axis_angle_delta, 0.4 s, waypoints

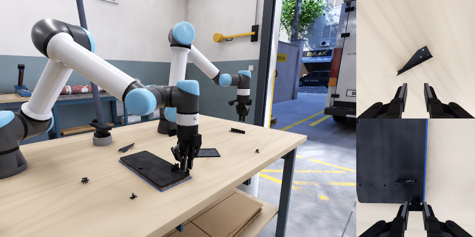R 581 75 58, 0 -1 -100, 1 100 -1, 24. L 390 763 96, 0 1 -100, -86 50 0, 30. Camera 1067 -408 379, -72 66 -22, 67 74 0

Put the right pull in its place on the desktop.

right position: 0.1 -0.1 -0.2; gripper: 0.0
